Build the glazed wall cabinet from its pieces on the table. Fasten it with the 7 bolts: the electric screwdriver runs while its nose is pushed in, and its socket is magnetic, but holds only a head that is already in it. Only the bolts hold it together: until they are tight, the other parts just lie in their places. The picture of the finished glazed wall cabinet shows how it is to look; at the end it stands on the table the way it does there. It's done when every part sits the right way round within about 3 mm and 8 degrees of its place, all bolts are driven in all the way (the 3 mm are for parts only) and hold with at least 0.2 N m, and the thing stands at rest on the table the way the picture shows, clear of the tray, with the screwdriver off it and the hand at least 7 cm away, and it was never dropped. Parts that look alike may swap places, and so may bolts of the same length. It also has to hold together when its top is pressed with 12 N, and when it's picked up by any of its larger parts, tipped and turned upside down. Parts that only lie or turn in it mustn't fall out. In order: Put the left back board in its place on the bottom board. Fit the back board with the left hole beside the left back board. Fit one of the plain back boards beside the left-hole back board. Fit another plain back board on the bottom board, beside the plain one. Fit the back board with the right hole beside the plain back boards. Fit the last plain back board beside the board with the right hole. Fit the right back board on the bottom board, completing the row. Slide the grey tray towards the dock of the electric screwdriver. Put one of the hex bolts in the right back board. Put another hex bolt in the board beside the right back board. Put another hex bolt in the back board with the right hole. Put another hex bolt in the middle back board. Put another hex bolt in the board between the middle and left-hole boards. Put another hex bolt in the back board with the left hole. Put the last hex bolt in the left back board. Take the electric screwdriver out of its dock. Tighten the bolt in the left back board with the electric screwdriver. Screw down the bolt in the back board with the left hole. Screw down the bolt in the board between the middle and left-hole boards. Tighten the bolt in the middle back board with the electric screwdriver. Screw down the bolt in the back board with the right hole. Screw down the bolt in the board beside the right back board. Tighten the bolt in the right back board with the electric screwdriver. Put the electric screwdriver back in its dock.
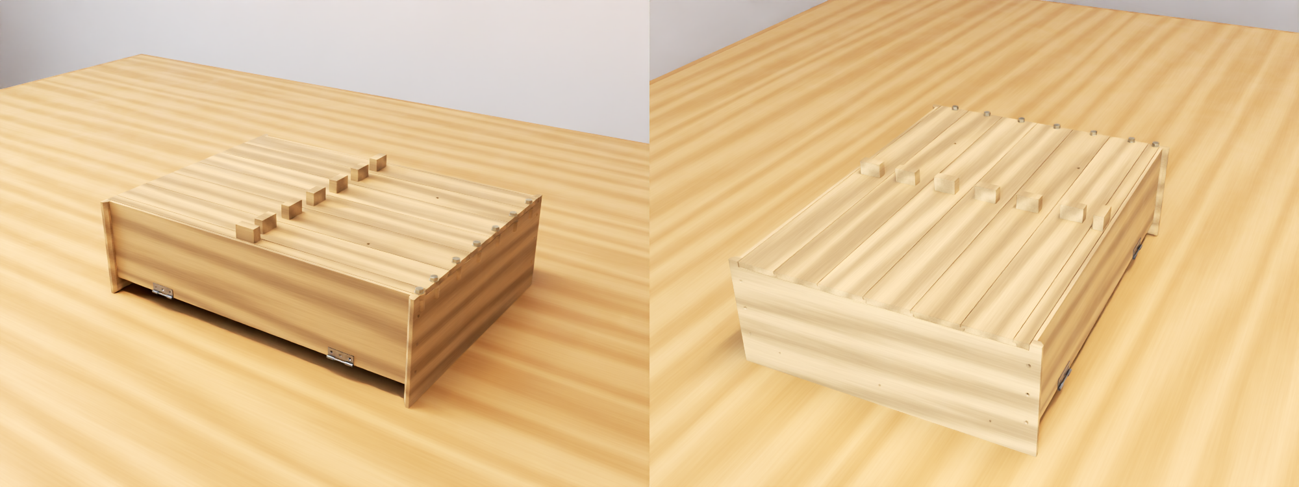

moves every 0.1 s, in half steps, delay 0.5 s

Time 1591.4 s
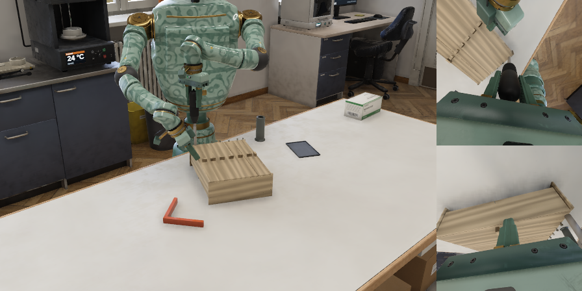C524 R482688632550586513475500597000e413625682 L479647663500600500422500563035e541611696

hold
hold
hold
hold
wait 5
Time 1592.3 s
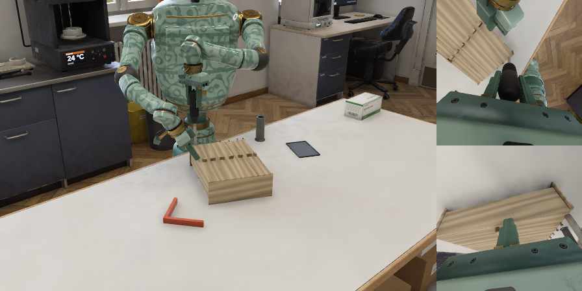C524 R482688632550586513475500597000e413625682 L479647663500600500422500563035e541611696

hold
hold
hold
hold
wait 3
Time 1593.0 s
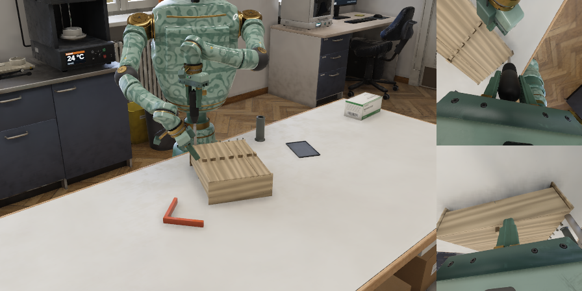C524 R482688632550586513475500597000e413625682 L479647663500600500422500563035e541611696

hold
hold
L500488500
L502480499
L504474500
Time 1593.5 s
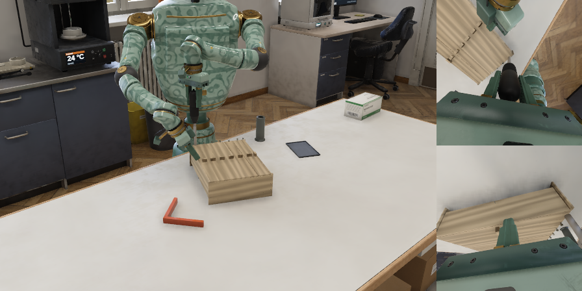C524 R482688632550586513475500597000e413625682 L479647663500600500422500563035e541611696

L509476500500496500500
L513484500500494500500
L516492501500494500500
L518494500500492500500
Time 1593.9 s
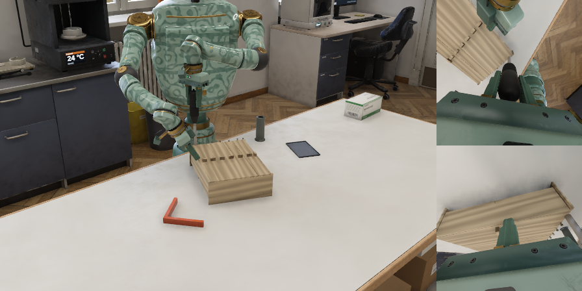C524 R482688632550586513475500597000e413625682 L479647663500600500422500563035e541610696

L520494499500492500500
L519494501500492500500
L516494501500494500500
L509494500
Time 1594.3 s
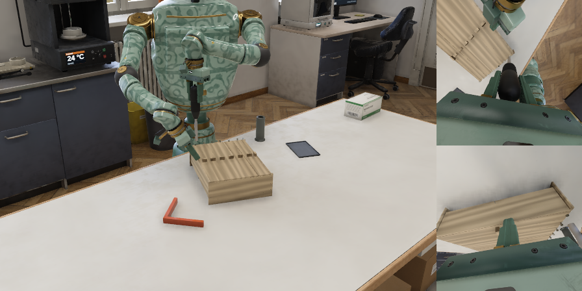C524 R482688632550586513475500597000e413625682 L481642663500600500421500561035e543606695

hold
hold
hold
L500498500500498500500
